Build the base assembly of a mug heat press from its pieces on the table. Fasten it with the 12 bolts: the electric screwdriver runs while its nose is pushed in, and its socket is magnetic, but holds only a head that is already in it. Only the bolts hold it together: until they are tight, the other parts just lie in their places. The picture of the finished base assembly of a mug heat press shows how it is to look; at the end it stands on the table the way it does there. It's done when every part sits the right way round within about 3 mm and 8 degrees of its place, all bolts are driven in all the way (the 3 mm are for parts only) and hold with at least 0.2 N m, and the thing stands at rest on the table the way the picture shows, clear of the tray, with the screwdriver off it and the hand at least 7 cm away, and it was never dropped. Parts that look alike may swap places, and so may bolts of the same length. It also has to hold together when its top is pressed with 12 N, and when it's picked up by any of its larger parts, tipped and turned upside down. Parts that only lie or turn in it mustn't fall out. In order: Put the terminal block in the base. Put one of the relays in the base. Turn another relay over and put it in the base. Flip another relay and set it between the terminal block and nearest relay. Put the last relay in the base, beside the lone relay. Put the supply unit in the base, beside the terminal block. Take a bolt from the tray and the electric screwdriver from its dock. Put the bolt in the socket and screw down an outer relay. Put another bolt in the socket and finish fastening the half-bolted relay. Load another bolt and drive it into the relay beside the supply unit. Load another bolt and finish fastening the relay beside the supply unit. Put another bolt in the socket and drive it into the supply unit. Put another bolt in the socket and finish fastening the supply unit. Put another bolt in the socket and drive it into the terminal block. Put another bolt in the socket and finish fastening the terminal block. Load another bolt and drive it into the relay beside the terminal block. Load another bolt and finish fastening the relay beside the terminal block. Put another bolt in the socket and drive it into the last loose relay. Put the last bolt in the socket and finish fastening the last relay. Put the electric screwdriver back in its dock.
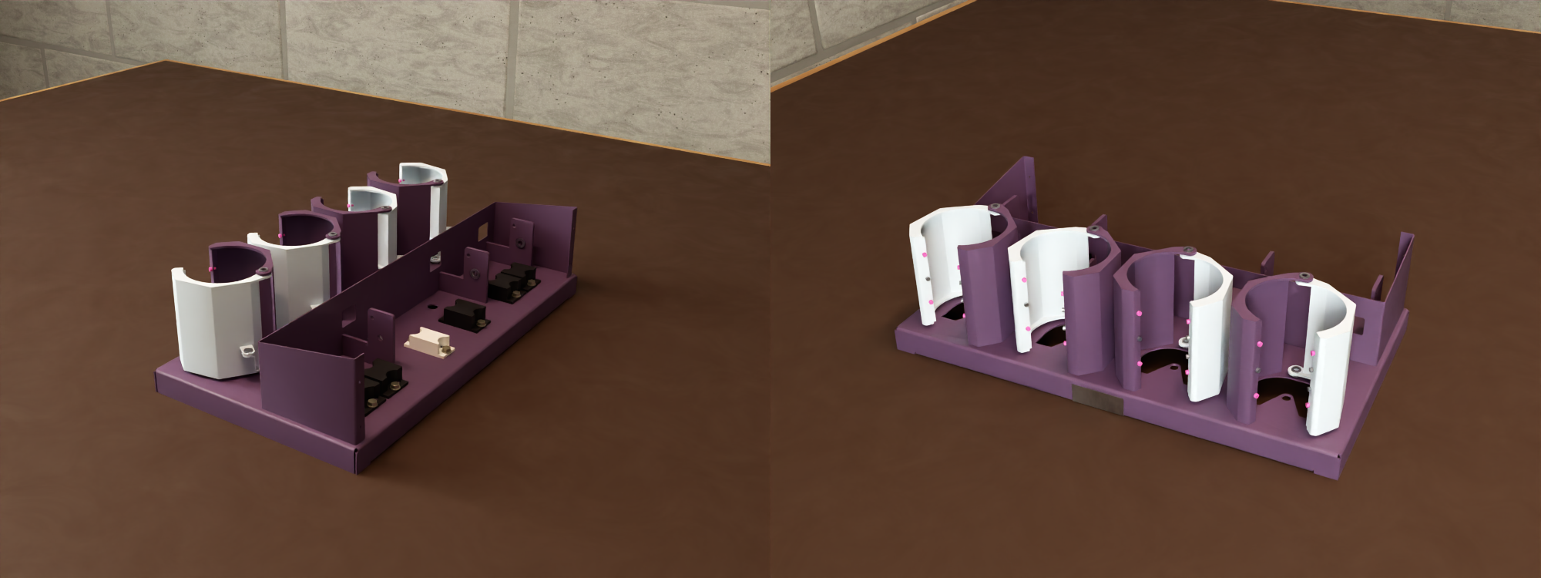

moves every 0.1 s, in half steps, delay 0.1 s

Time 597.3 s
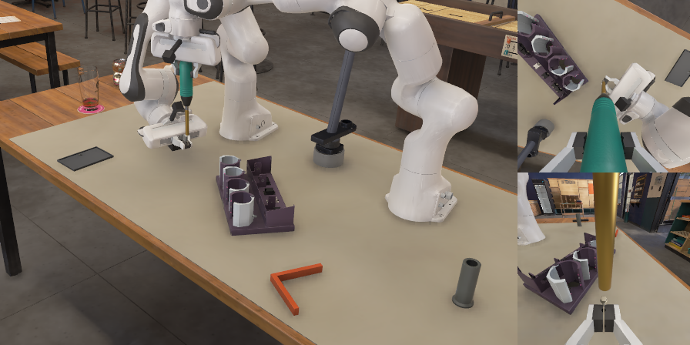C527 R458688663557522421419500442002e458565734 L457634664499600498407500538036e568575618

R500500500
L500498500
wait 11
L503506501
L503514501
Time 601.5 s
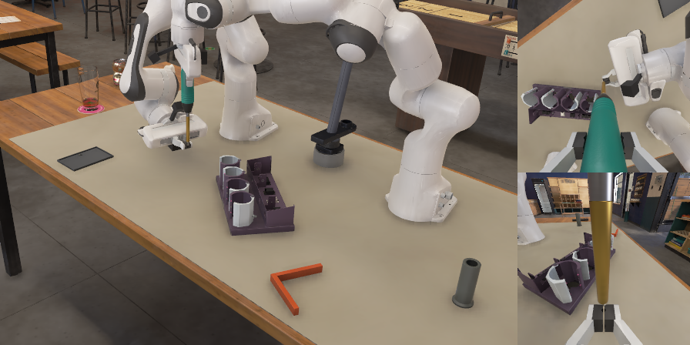C527 R458688663557522421419500442002e458565734 L458639664498600499481500598036e567579610

L500502500500546500500
L500502500500524500500
hold
L500502500
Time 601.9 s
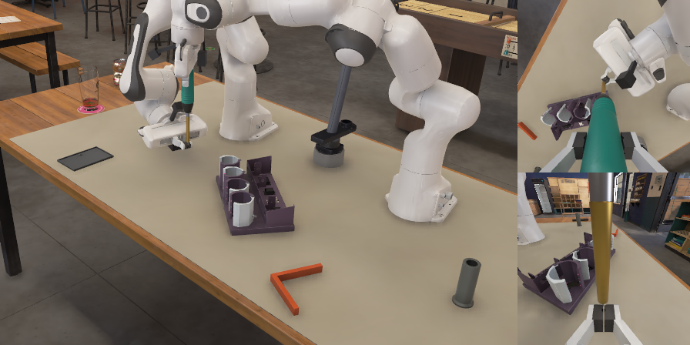C527 R458688663557522421419500442002e458565734 L458639664498600500508500600036e566580609

hold
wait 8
L498500501
L497498502500486500500
L498500501500464500500
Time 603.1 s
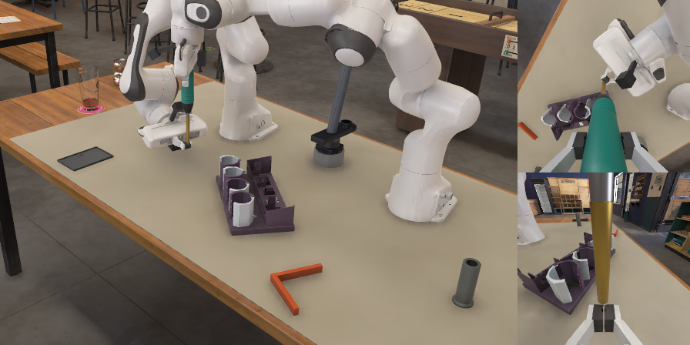C527 R458688663557522421419500442002e458565734 L458639664498600500506500600036e566580609

L498500501501448502500e503496505
L500500500501444502500
L498500501500444500500
L498500501500446500500
